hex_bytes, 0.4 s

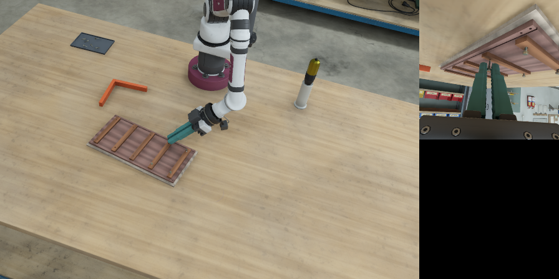R -34 977 856, -74 66 -9, 17 5 -99, 6. Camera 1781, 7 75 66, 100 -9 0

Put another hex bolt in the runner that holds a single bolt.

81680F813800800800FF0
